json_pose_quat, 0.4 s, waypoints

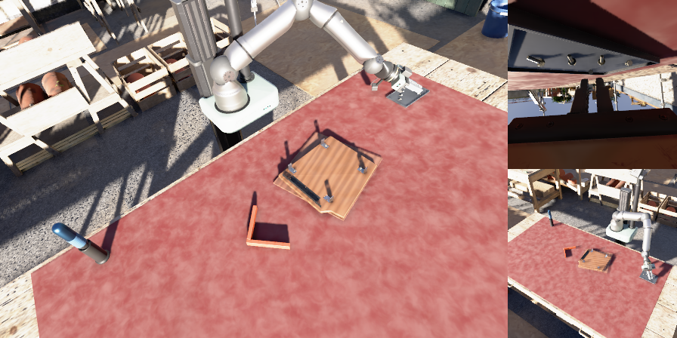R 541 603 31, 64 57 -51, -66 75 0, 10. Base. Camera 1001 -423 808, -57 27 -77, 58 80 -15
{"arm": {"position": [0.541, 0.603, 0.031], "rotation": [0.460, -0.307, 0.814, 0.175], "gripper": 0.010}, "base": [0.000, 0.000, 0.000]}

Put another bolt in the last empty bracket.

{"arm": {"position": [0.542, 0.602, 0.021], "rotation": [0.462, -0.297, 0.818, 0.170]}}
